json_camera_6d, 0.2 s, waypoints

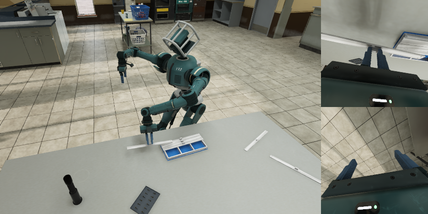R -317 -246 1649, -1 82 57, -3 57 -82, 110. L -71 238 1272, 11 99 9, 98 -12 18, 17. Base. Camera 999, 0 -82 -57
{"right": {"position": [-0.317, -0.246, 1.649], "rotation": [1.000, 0.023, -0.017, -0.027, 0.568, -0.822], "gripper": 0.110}, "left": {"position": [-0.071, 0.238, 1.272], "rotation": [-0.194, -0.070, 0.979, 0.975, -0.121, 0.184], "gripper": 0.017}, "base": [0.000, 0.000, 0.000]}

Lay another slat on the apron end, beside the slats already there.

{"right": {"position": [-0.319, -0.245, 1.650], "rotation": [1.000, 0.020, -0.019, -0.027, 0.568, -0.822], "gripper": 0.110}, "left": {"position": [-0.072, 0.239, 1.273], "rotation": [-0.192, -0.070, 0.979, 0.975, -0.125, 0.182], "gripper": 0.000}, "base": [-0.006, 0.002, 0.005]}
